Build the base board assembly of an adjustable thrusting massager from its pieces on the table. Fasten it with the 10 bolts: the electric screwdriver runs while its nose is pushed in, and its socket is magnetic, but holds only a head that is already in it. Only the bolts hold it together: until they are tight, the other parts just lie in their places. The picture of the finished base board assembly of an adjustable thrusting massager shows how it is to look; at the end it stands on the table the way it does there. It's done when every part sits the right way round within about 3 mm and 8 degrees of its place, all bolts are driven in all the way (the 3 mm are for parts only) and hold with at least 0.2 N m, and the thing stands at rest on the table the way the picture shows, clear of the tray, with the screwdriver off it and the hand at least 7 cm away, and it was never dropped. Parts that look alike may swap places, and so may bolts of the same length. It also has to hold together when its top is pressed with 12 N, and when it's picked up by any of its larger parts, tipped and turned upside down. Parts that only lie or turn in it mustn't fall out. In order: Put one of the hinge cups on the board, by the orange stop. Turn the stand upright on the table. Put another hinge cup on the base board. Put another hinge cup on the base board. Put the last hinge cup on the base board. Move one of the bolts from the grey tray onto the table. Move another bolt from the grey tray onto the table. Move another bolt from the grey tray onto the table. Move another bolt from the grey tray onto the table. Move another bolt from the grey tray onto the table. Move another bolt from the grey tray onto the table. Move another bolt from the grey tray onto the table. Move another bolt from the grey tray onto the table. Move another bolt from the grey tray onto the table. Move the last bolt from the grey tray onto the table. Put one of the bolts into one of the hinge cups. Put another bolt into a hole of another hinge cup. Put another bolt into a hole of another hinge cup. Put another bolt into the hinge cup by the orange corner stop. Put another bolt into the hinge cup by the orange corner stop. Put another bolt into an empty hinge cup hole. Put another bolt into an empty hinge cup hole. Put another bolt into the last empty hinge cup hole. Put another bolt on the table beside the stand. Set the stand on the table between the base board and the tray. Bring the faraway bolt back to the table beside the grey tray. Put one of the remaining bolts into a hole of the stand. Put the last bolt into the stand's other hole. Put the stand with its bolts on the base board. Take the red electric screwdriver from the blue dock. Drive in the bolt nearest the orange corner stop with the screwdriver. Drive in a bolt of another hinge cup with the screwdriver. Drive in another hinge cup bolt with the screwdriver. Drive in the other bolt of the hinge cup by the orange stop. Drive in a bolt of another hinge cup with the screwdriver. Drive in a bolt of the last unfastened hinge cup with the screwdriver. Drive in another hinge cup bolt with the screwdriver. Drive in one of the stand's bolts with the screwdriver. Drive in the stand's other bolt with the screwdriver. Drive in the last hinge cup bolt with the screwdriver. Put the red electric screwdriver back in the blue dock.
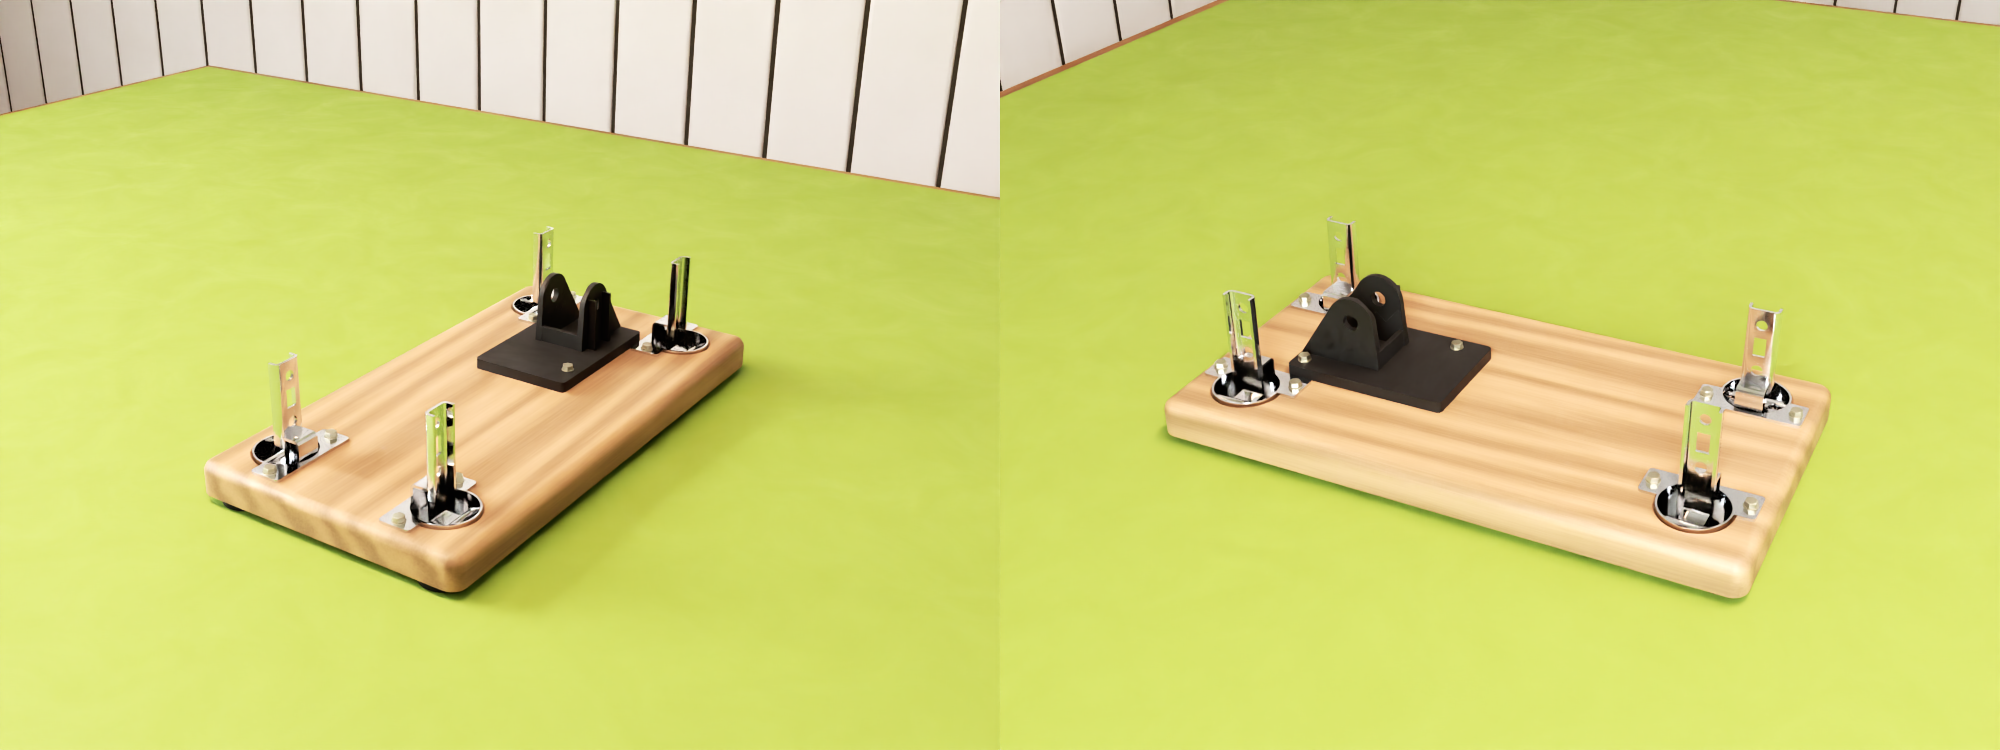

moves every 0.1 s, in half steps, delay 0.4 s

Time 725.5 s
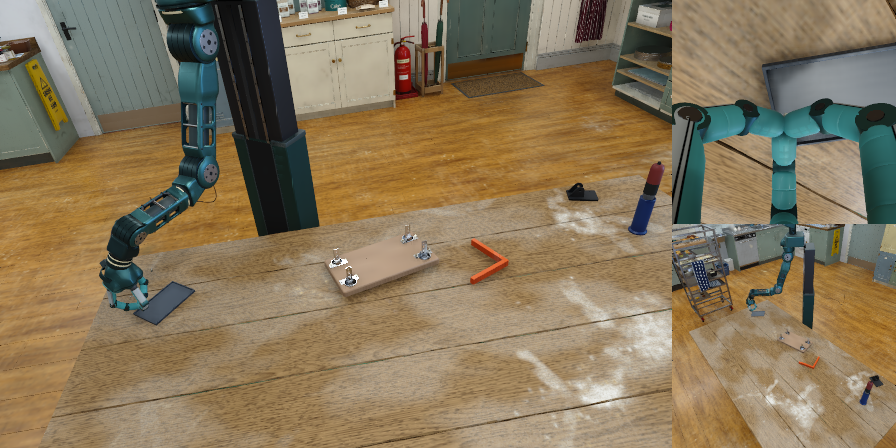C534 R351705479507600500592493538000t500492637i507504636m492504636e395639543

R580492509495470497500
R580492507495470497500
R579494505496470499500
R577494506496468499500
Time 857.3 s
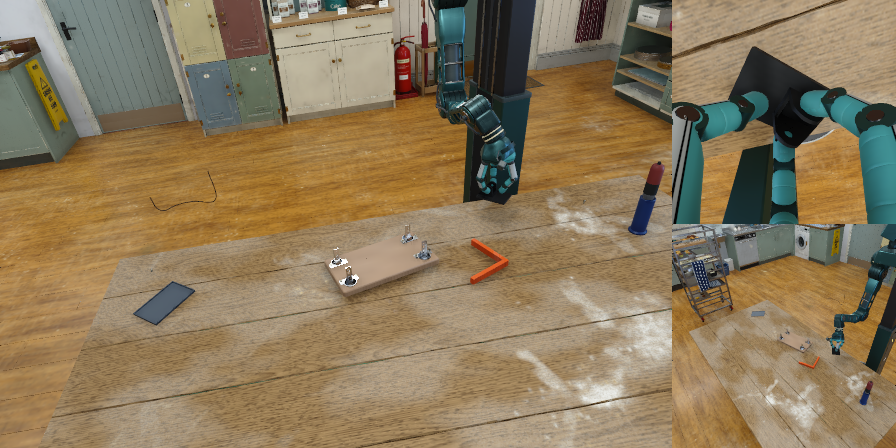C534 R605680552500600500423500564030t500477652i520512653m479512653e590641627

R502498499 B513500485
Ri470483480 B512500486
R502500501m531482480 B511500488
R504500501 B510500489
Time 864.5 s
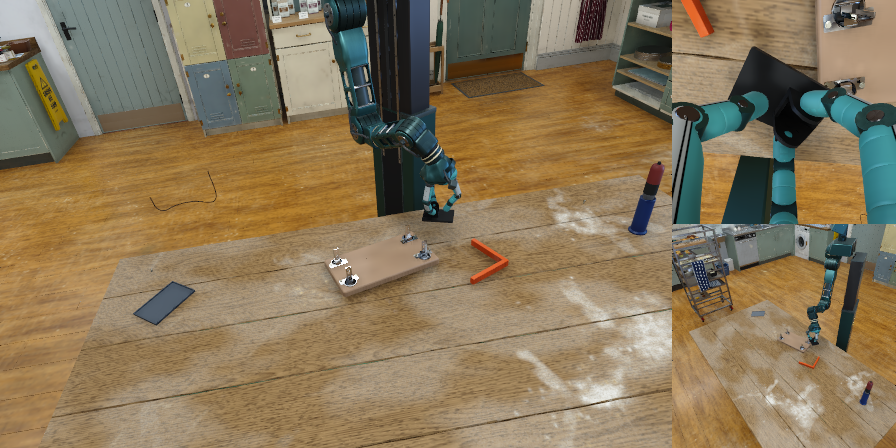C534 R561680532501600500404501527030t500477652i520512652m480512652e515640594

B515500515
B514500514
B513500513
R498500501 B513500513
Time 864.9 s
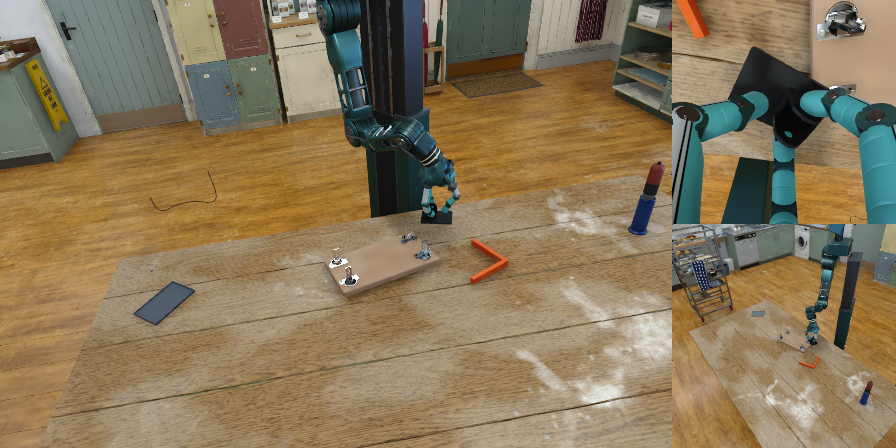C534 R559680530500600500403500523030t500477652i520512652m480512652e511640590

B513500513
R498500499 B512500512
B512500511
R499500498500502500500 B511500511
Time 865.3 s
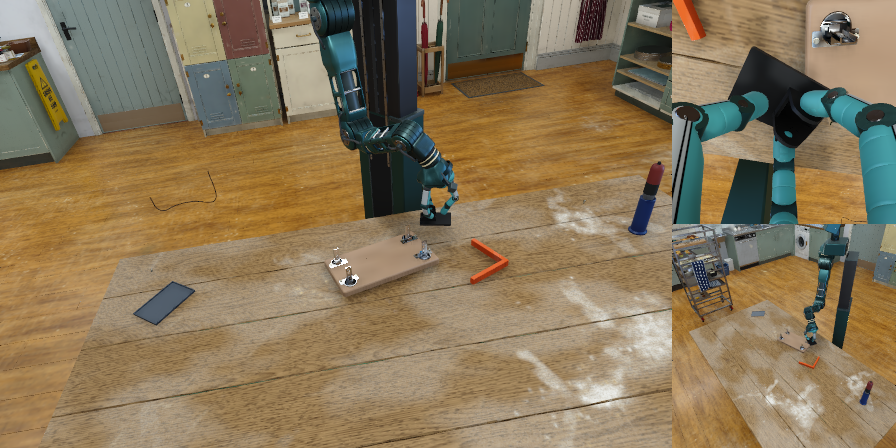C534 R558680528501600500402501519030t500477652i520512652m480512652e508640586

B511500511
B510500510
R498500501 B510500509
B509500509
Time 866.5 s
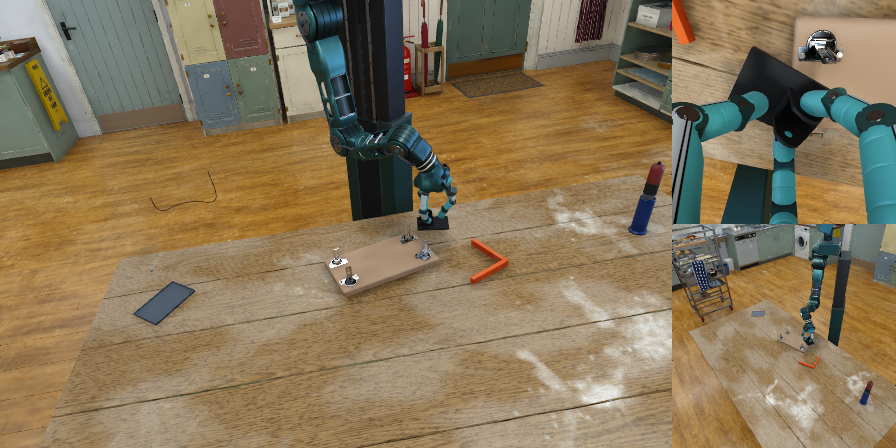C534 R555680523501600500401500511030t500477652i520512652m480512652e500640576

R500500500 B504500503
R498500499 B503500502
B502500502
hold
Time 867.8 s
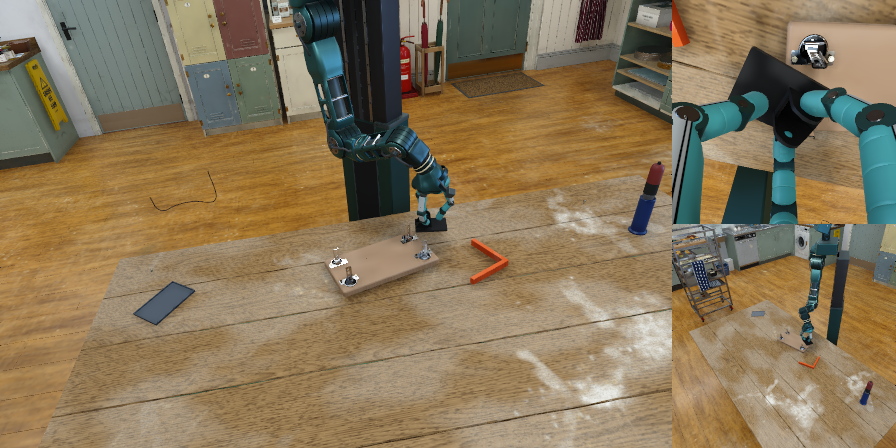C534 R554680521501600500401501510030t500477652i520512652m480512652e498640574

hold
hold
hold
hold
hold
hold
hold
hold
hold
hold
Ri468482478
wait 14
Rm532482478
hold
hold
hold
Ri469482479
hold
hold
hold
hold
hold
hold
hold
Rm531482479
hold
hold
hold
hold
R498500499
R495498497
R484498494500502500500
R472496492
R463496488500504500500
R458496486
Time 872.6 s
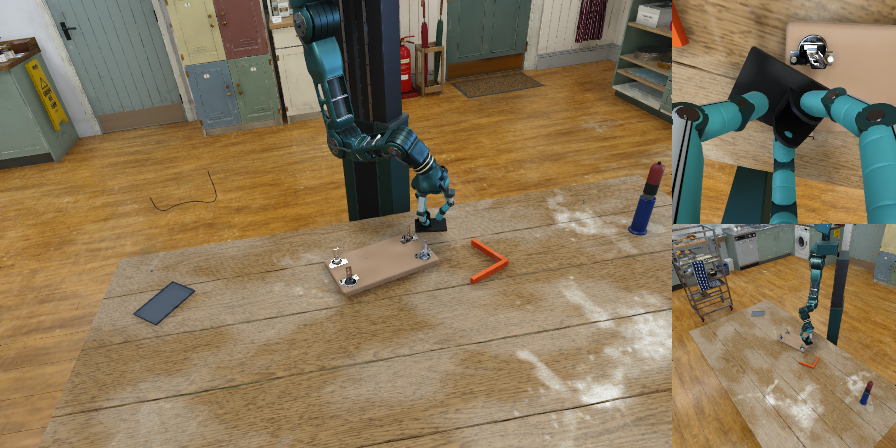C534 R553680521501600500401501510030t500477652i520512652m480512652e498640574

R456498484500504500500
R456498484501504502500
R456496484501504502500
R456496484501504502500
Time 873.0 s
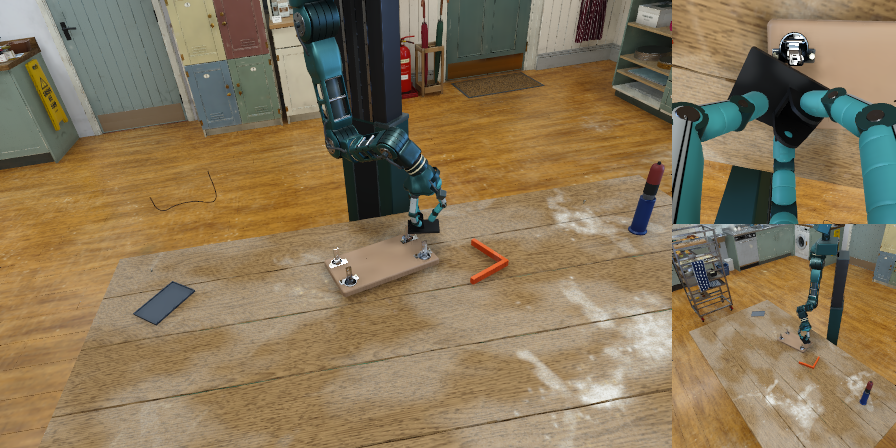C534 R547679519501600500401501513030t500477652i520512652m480512652e496641574

R456498486500504500500
R456498486500504500500
R456496486499504502500
R457496484499504502500
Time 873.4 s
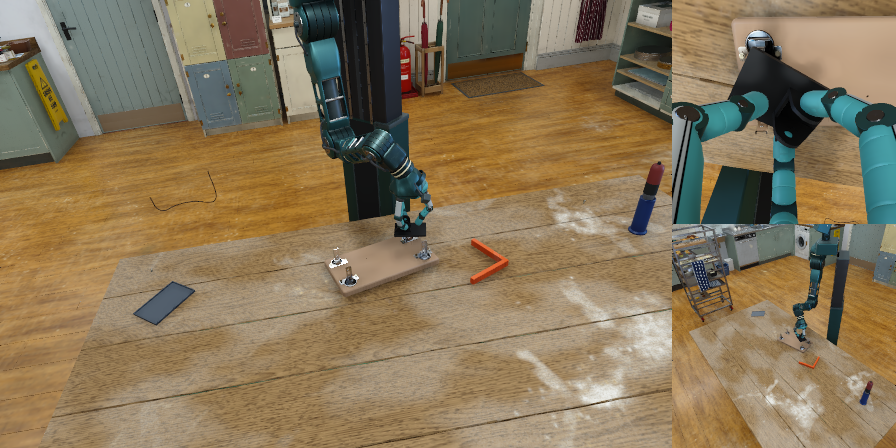C534 R537679515501600501401500516030t500477652i520512652m480512652e493641575

R457498484501504502500
R457498484500504500500
R456498484500504500500
R456498484501504502500
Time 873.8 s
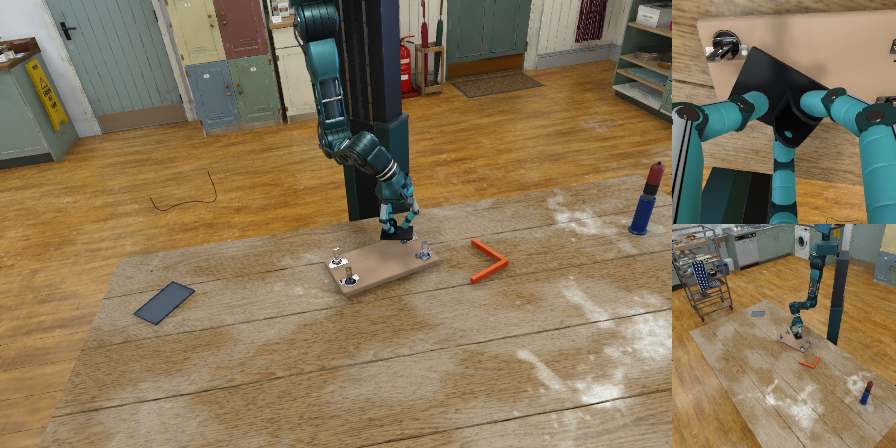C534 R527678512500600500402500519030t500477652i520512652m480512652e491641575

R456498484499504502500
R456500484498504501500
R456500486500504500500
R456502484501504502500
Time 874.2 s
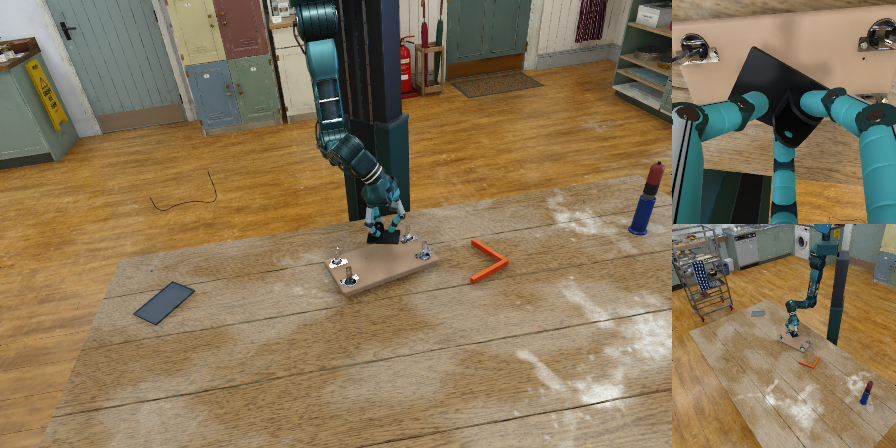C534 R518678509500600500402500522030t500477652i520512652m480512652e490641574

R457504484501504502500
R457504484501504502500
R458504486500504500500
R456504486500504500500
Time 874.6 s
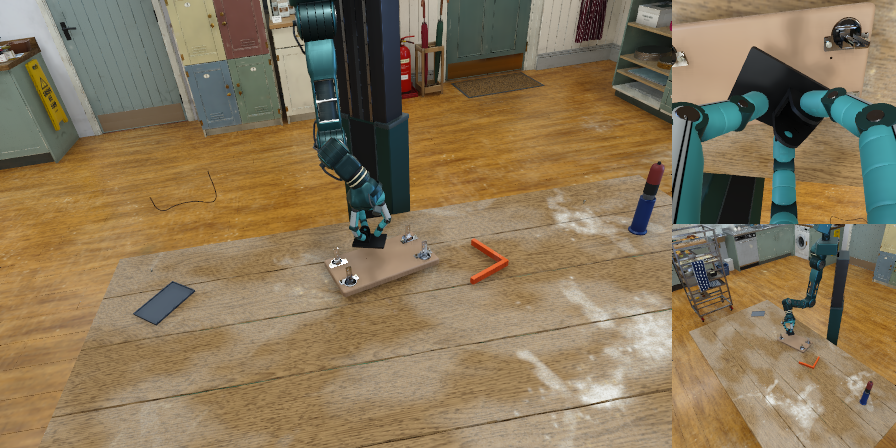C534 R508678505500600500403500525030t500477652i520512652m480512652e488641572

R456504486501504502500
R456506486499504502500
R456506486498504501500
R456506486500504500500
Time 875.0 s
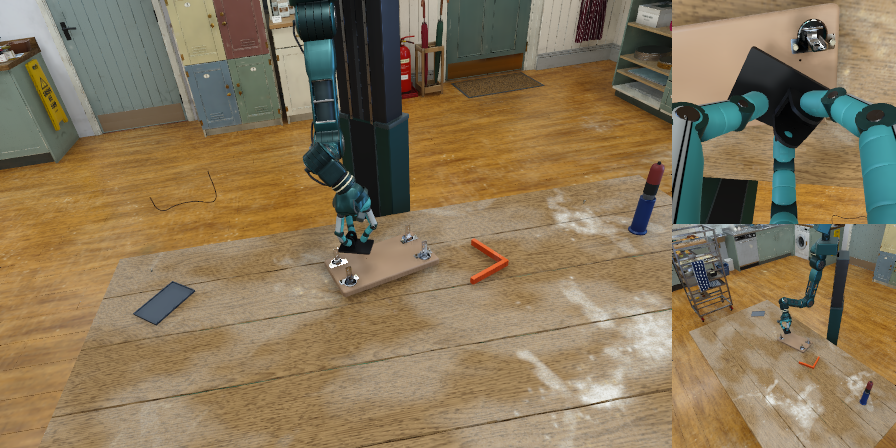C534 R499679502500600500404500528030t500477652i520512652m480512652e486640570

R456506486501504502500
R458508486501504502500
R460506485500504500500
R462506486500504500500
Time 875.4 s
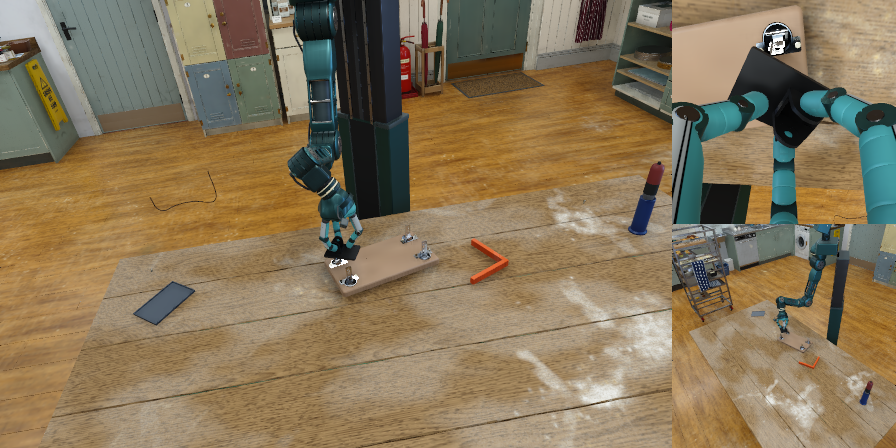C534 R489680499499600500405499530030t500477652i520512652m480512652e483640567

R462506486499504502500
R463508488499504502500
R463508488
R462508486500502500500
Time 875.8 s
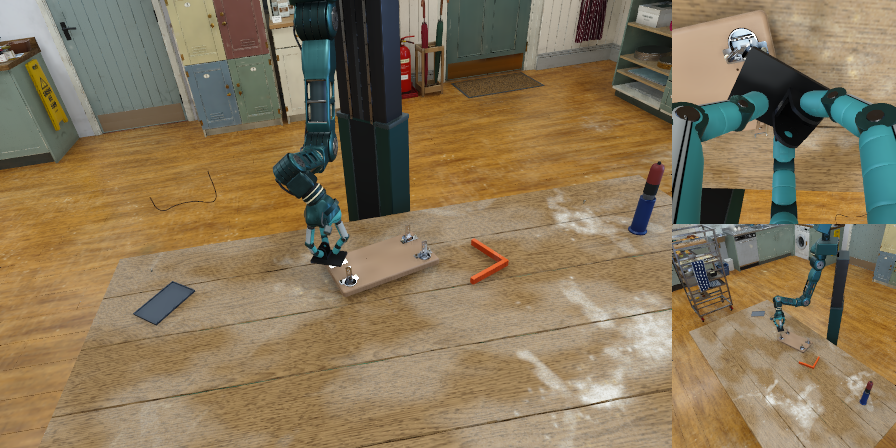C534 R480682496499600500406499533030t500477652i520512652m480512652e480638564

R462508486500504500500
R460510485500504500500
R458510486501504502500
R458508486499504502500
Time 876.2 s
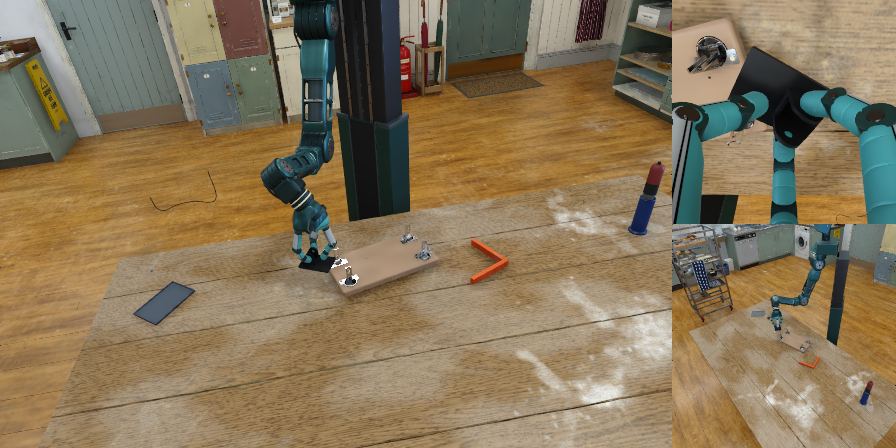C534 R472683493498600500407498536030t500477652i520512652m480512652e477637561

R458508486498504501500
R456510486500504500500
R456510486500504500500
R457510484498504501500
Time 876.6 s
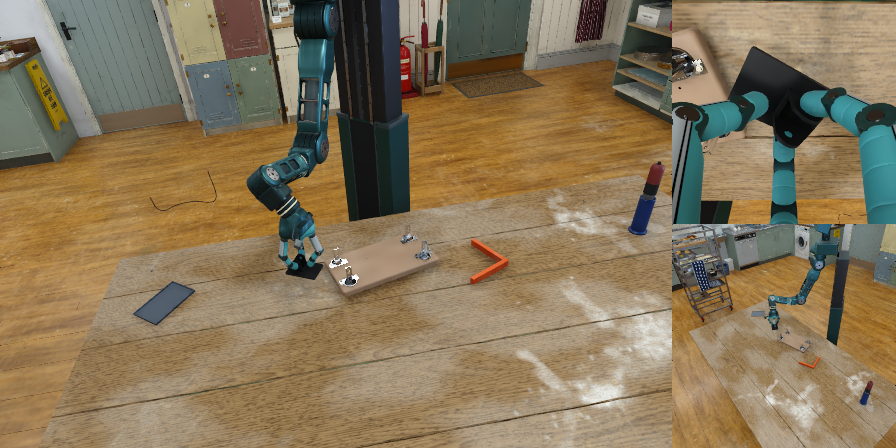C534 R463686490498600500408498538030t500477652i520512652m480512652e473635557

R465510488
R474510491501502502500
R488518493
R495526497
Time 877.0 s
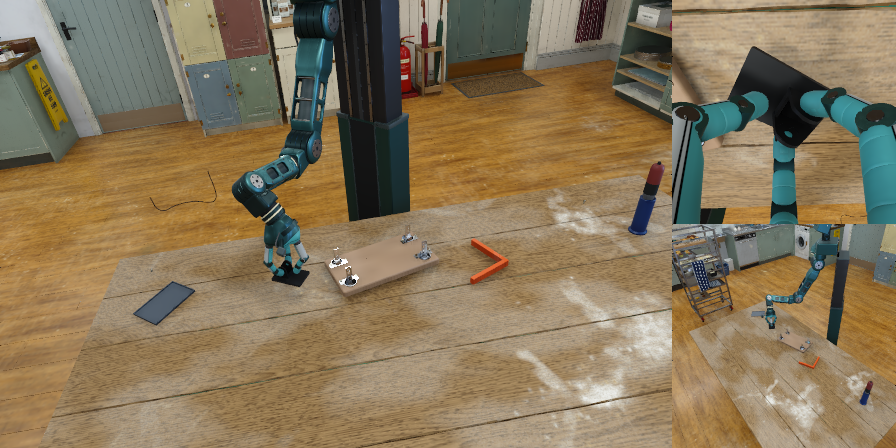C534 R453688486498600500409498541030t500477652i520512652m480512652e469632553

R500534500
R499536498
R500536500
R500536500
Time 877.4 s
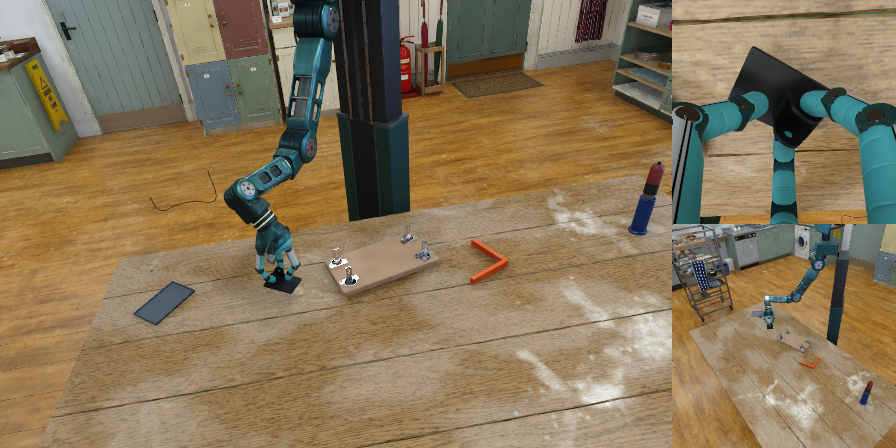C534 R448691484497600500409498542030t500477652i520512652m480512652e465630550

R500528500
R500516500
R501508502m531482480
hold
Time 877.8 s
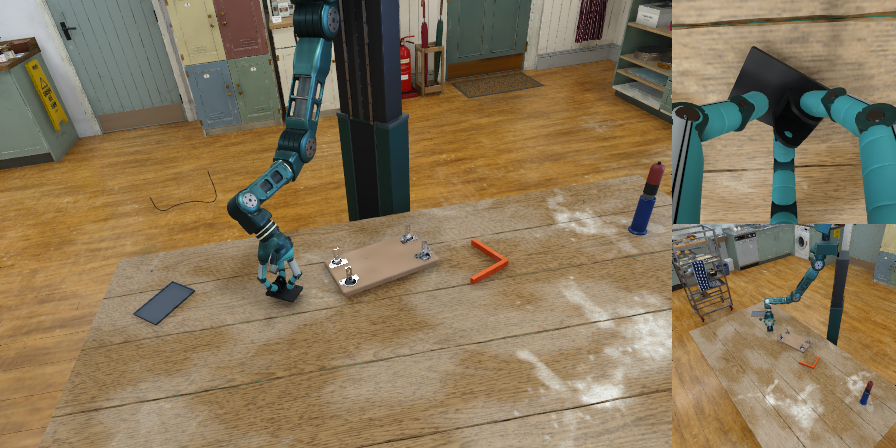C534 R448699484497600500409498542030t500477652i520512652m480512652e465629549

Ri469482480
R500500500
hold
hold
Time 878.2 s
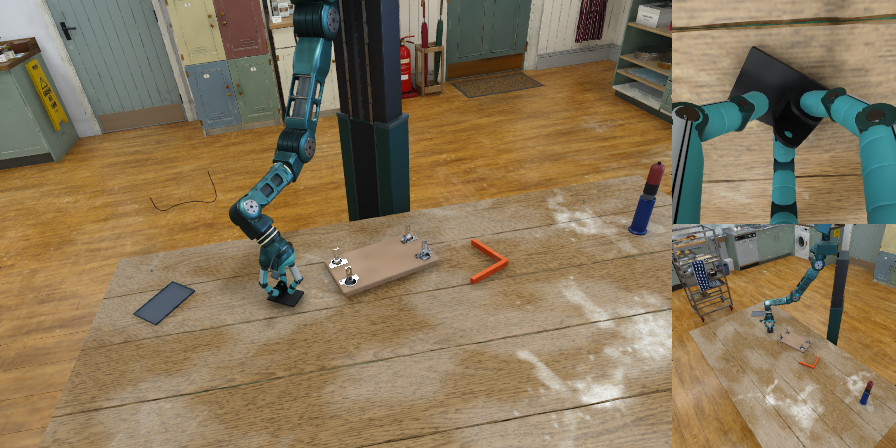C534 R448703484497600500409498542030t500477652i520512652m480512652e465629548

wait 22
R500504500
R500508500
R500508500
R500506500
R501504502
R501504502
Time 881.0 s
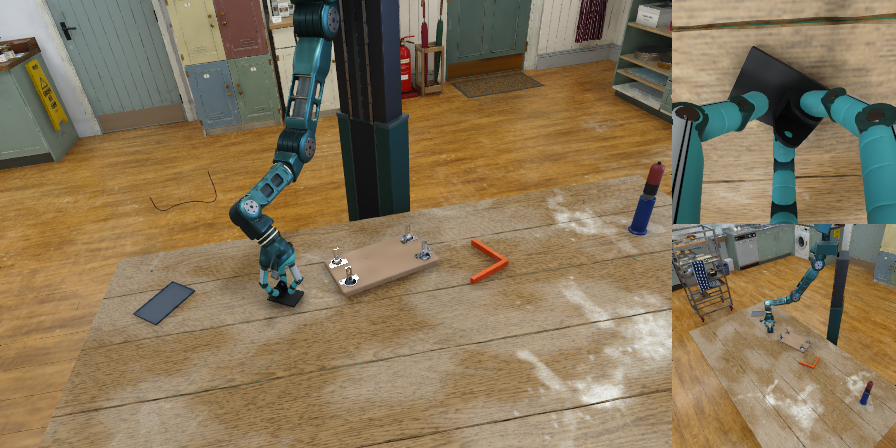C534 R448703484497600500409498542030t500477652i520512652m480512652e464629548

R500506500
R500506500
hold
hold
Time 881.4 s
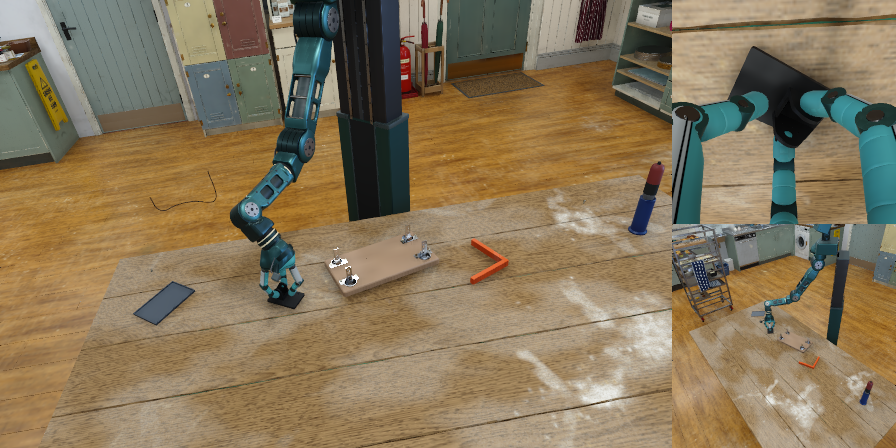C534 R448705484497600500409498542030t500477652i520512652m480512652e464629548

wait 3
Rt500498500i471483480m529483480
hold
Rm529483481
R502500499t500497500i473484481m527485482
Rt500498500i474485482m526485482
R501500498
R501500498t500499500i475486483m525486483
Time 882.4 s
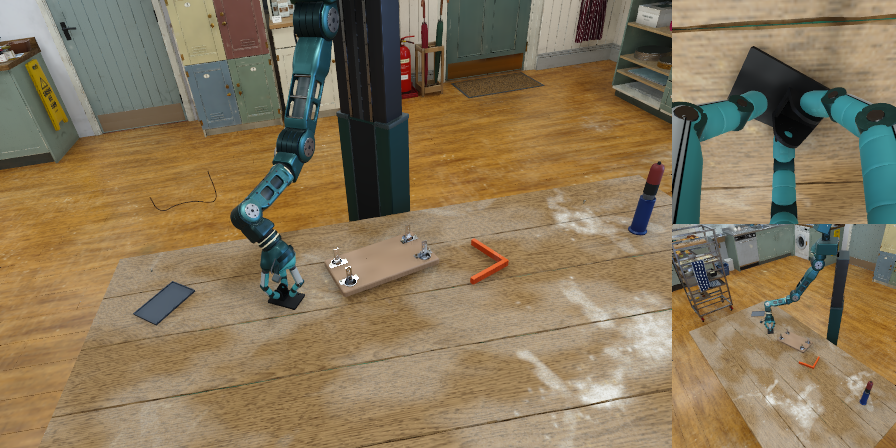C534 R448706485497600500409498542031t500475652i520512652m480512652e464628548

Rt500498500i477487484m523487484
Ri478487485m522487485
Ri479488486m521488486
R502500499t500498500i480489488m520488488
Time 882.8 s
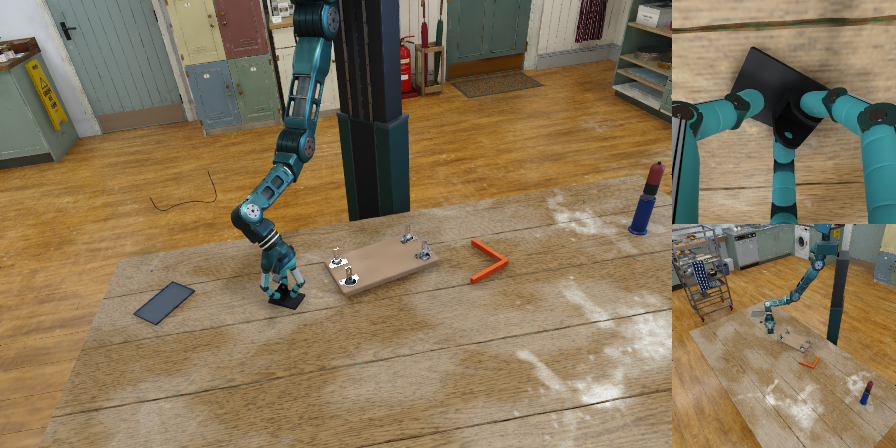C534 R449706484497600500409498542033t500473652i520512651m480512651e464628548

Rt500498500i482490489m518489489
Ri483490490m518490490
Rt500496500i487493492m513492492
Rt500496500i489494493m512493493
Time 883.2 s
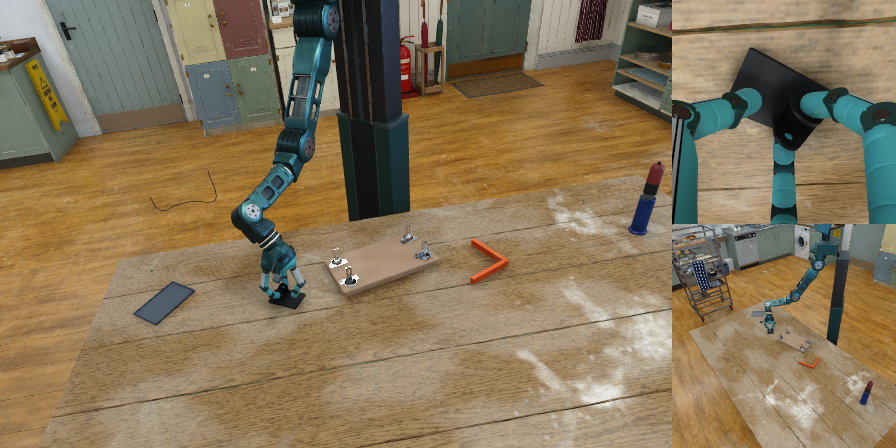C534 R449706484497600500409498542034t500471652i520512650m479512650e464628547

Ri490494494m510494494
Ri492495496m509495495
Ri493496497m507496496
Ri495497498m506496497
Ri496498499m505497498
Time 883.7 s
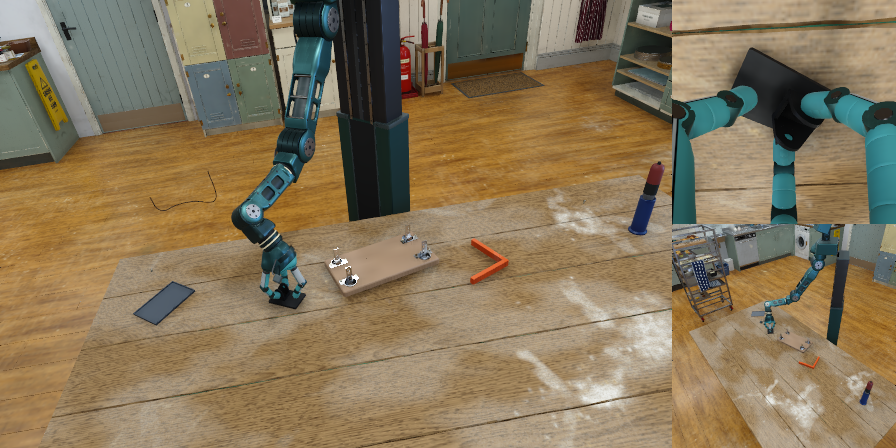C534 R449706484497600500409498542038t500467652i521512649m479512650e464628547

Ri498499500m503498499
Ri499500501m502499500
Ri500500501m500500501
Ri501501501m499501501
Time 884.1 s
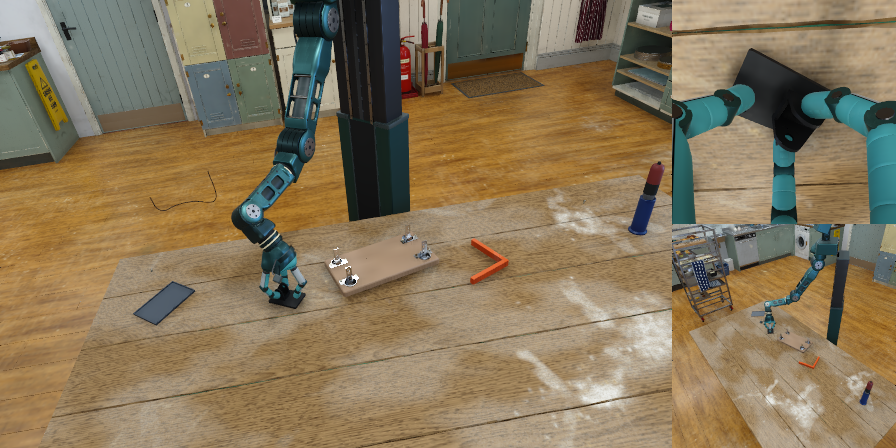C534 R449706484497600500409498542039t500466652i521512649m478513649e464628547

Ri502501501m498501501
R500494500i503502501m497502501
R500480500i505503501m496502501
R500470500i505503501m495503501
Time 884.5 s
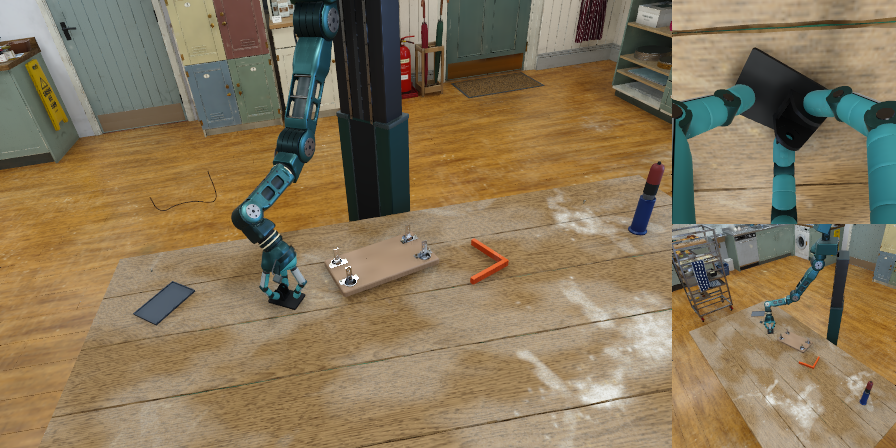C534 R449706484497600500409498542041t500466652i523513651m478513650e464628547

R502466501
R502464501m497502501
R500464500
R498470501
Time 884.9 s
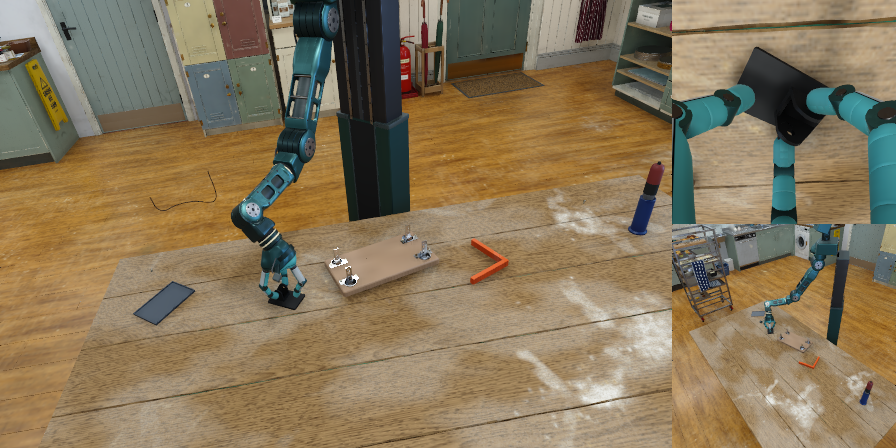C534 R449704484497600500409498542046t500466652i526515652m475515651e465629548

hold
R501496502
hold
R500500500
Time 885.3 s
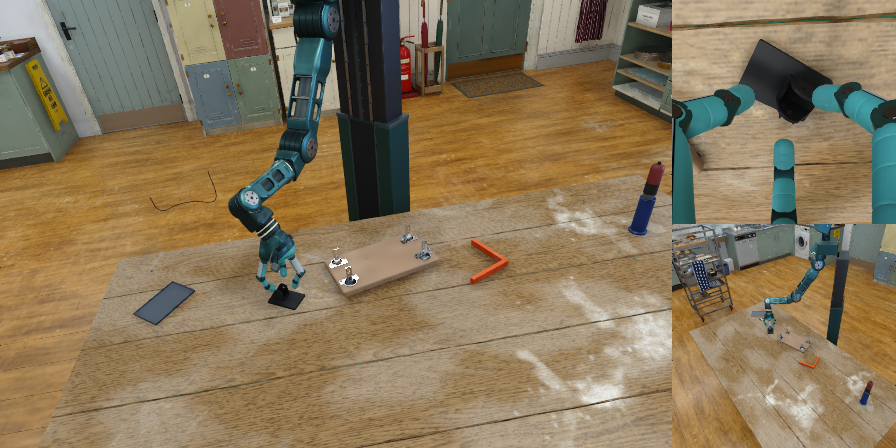C534 R449696484497600499409498542051t500466652i529517652m471517652e466630550

hold
hold
hold
hold
hold
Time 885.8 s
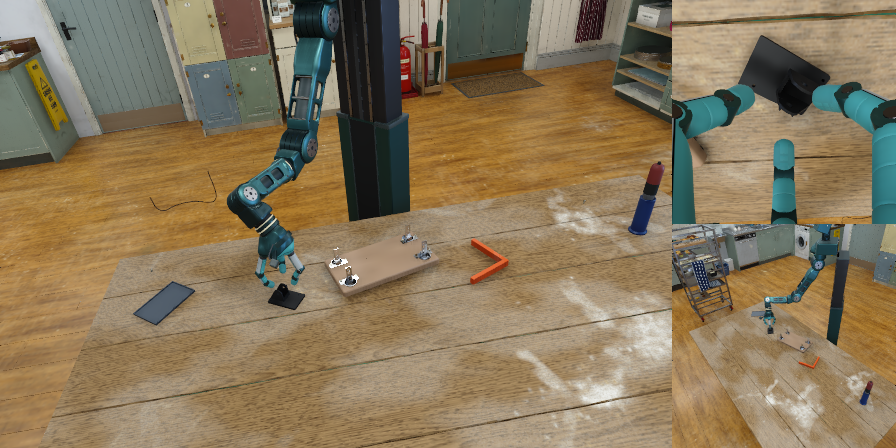C534 R449694484497600500409498542051t500466652i529517652m471517652e466630550

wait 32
R500498500
R500494500
R500486500
R500476500
R500472500
R499480498
R500490500
hold
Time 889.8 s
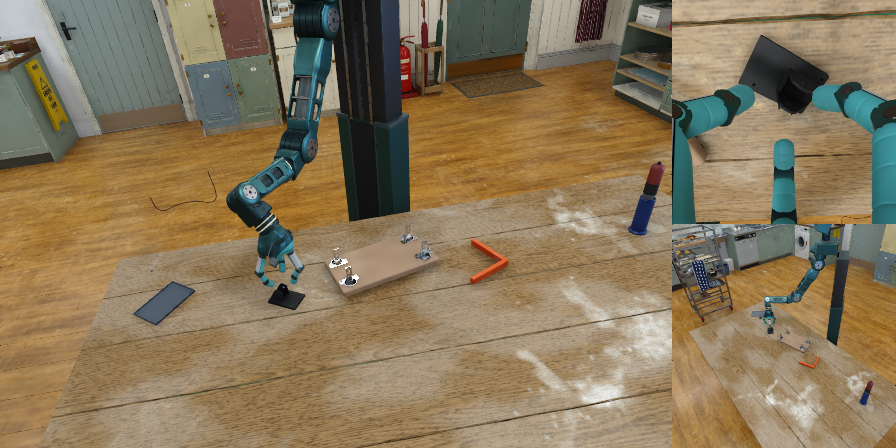C534 R449693484497600500409498542051t500466652i529517652m471517652e466630550

R500498500
hold
hold
hold
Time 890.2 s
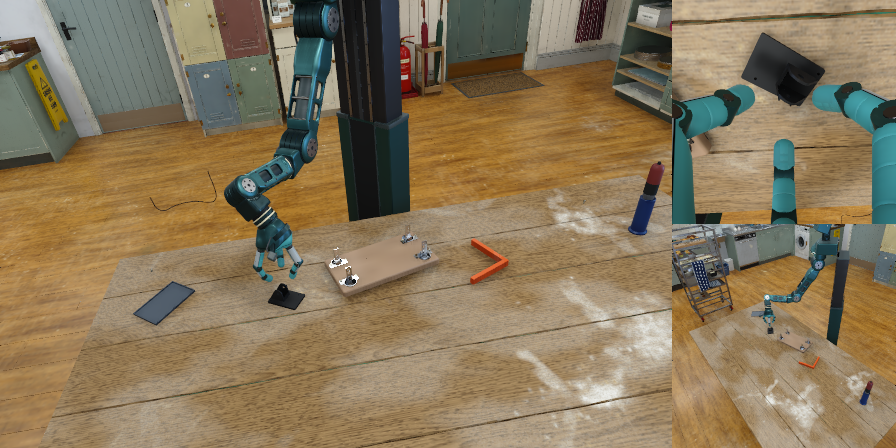C534 R449688484497600500409498542051t500466652i529517652m471517652e466630550

hold
R502500499 B496500504
R509500495 B488500513
R525500492500496500500 B479500523
R537496491500492500500 B471499533
R541496492498492501500 B462499542
R541498492498492501500 B454498549
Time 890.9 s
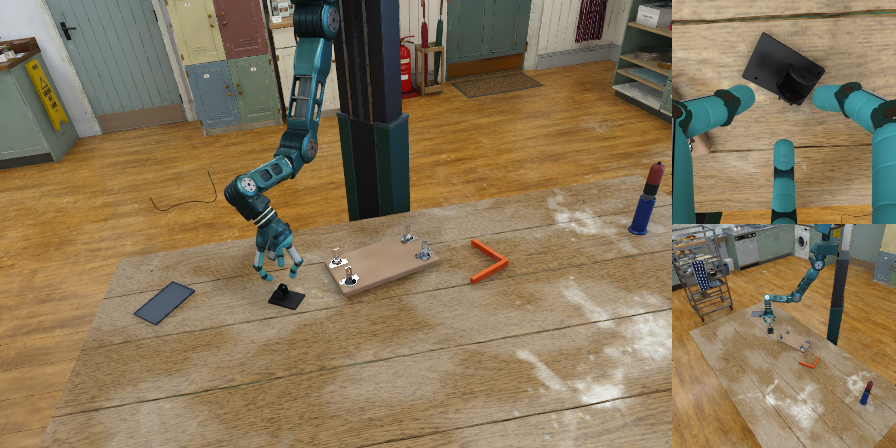C534 R450688484497600500409498542051t500466652i529517652m471517652e466630550

R536498493500492500500 B448497557
R534496496500492500500 B443497563
R529498498500494500500 B438496566
R523498499498496501500 B434496571
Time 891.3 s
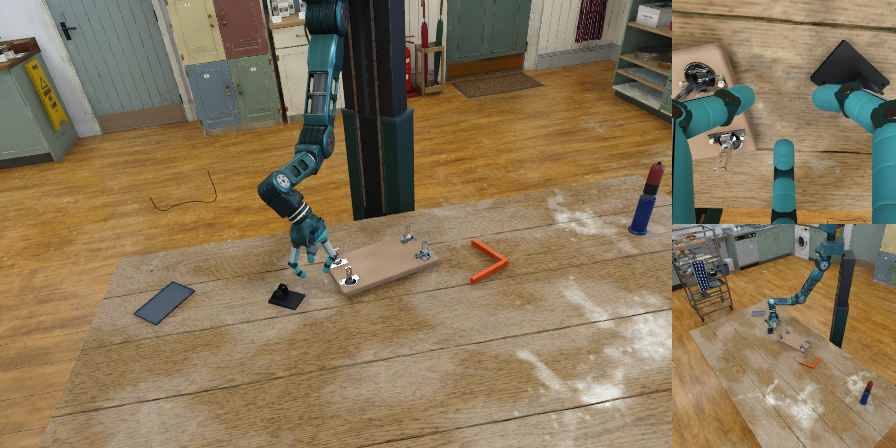C534 R476688487498600500404498529051t500466652i529517652m471517652e482630555

R521498502498496501500 B432495574
R514498504 B431495574
R507498502500498500500 B431495573
R500500500 B433495572
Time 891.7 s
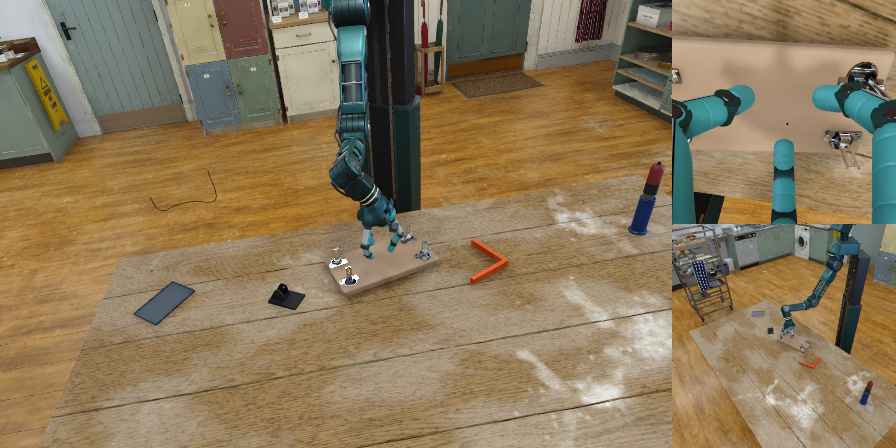C534 R521688503498600499400498505051t500466652i529517652m471517652e509630571

R496500499 B435495570
R489500497499502498500 B439496565
R482500495499504498500 B443496559
R479500492500504500500 B449497554
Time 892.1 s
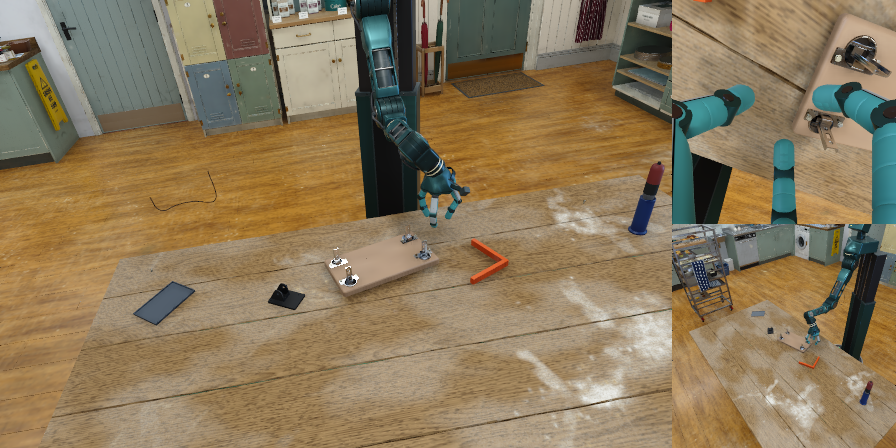C534 R565688535497600498402497480051t500466652i529517652m471517652e536630598

R476500489502504499500 B456497547
R473502485502506499500 B463498539
R469502482500508500500 B471498529
R465502479500508500500 B480499520
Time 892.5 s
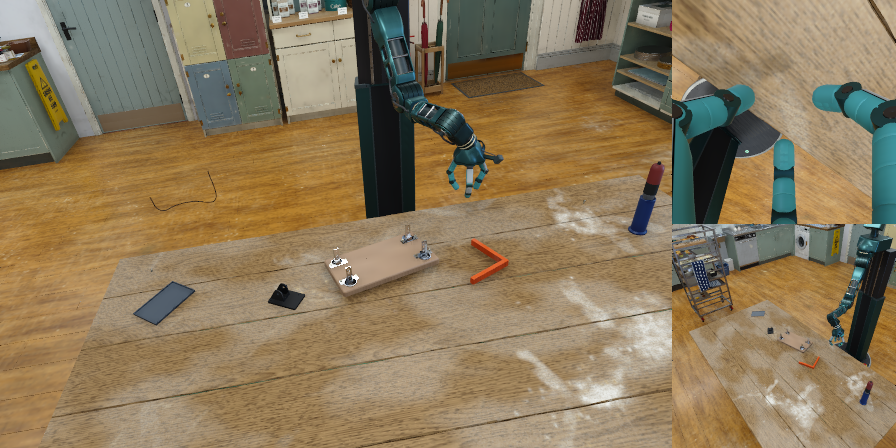C534 R592688571498600497408497462051t500466652i529517652m471517652e553630627

R464502477500508500500 B490499511
R466502479502508499500 B499499506
R476502484 B508499510
R498504494 B518500521
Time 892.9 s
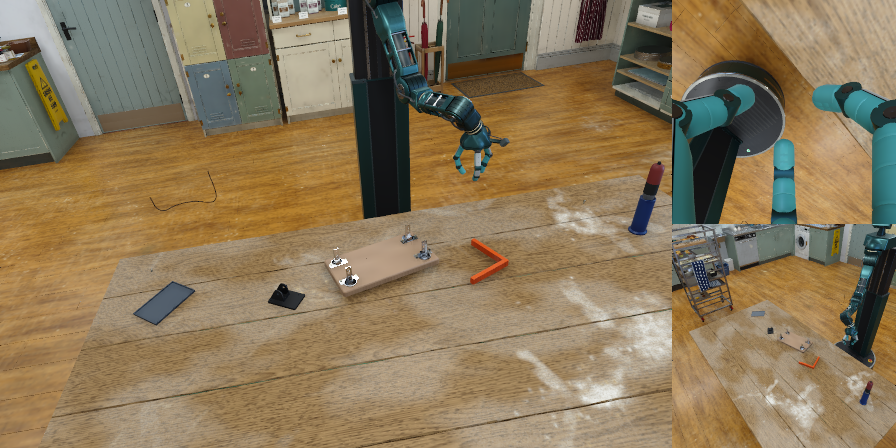C534 R601688593499600497411497454051t500466652i529517652m471517652e558630645

R521502506501496502500 B529500534
R536502514501492502500 B538501545
R537504518500490500500 B545502554
R533504519500490500500 B552503560
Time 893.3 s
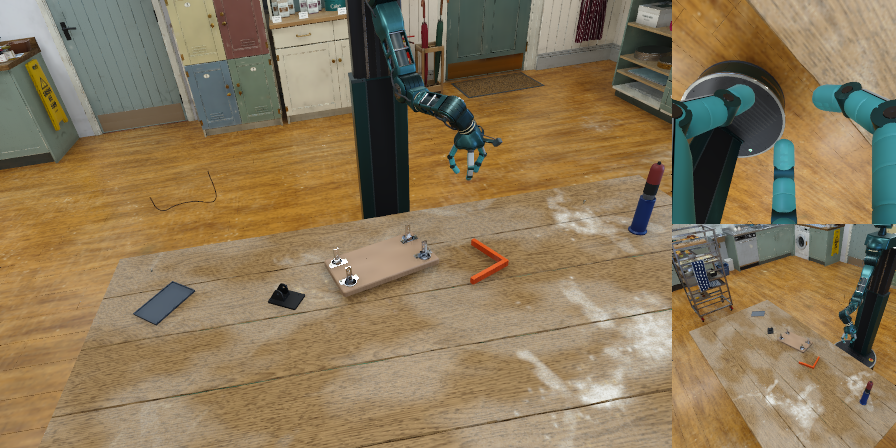C534 R596688592499600498410498457051t500466652i529517652m471517652e556630646

R526500517500492500500 B559504565
R519500515500494500500 B564504569
R514502512 B566505571
R511502509500498500500 B568505573
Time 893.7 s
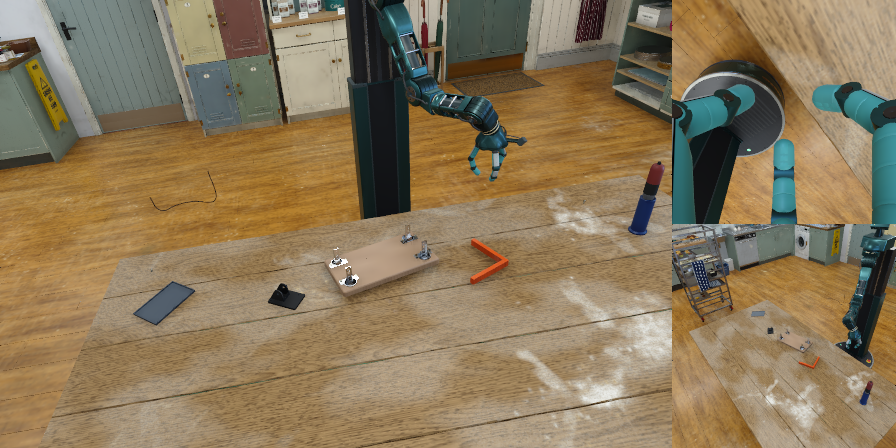C534 R616688587499600497418498443051t500466652i529517652m471517652e567630634

R509500508500498500500 B568506572
R503500503 B567505570
R499500498 B564505565
R493500492500502500500 B559505560
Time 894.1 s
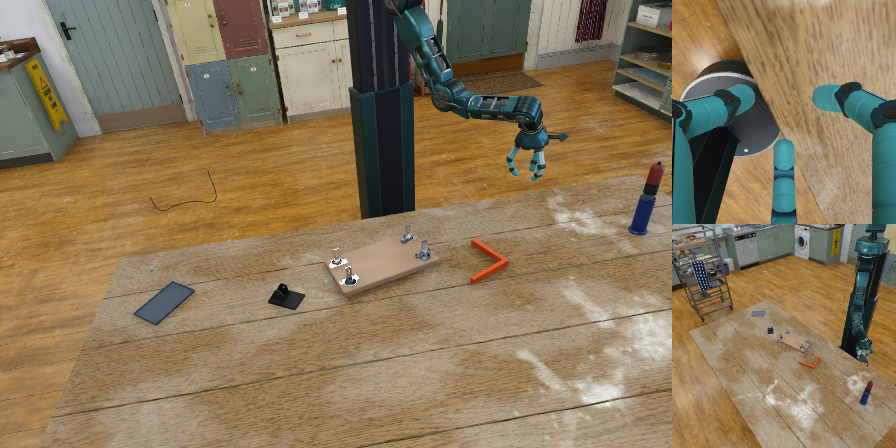C534 R647688583500600497434498425051t500466652i529517652m471517652e588630617

R492498488500504500500 B553504554
R491498484500506500500 B546503544
R489498478500508500500 B538503536
R487498472500508500500 B529502527
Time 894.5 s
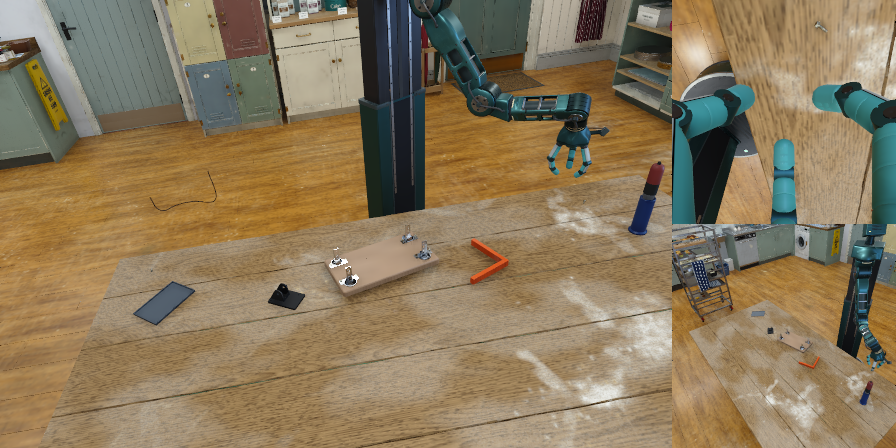C534 R677688581500600497452498412051t500466652i529517652m471517652e612630601

R485498471500508500500 B520502516
R484498467499508498500 B510501507
R484498467499508498500
R486496475498506501500
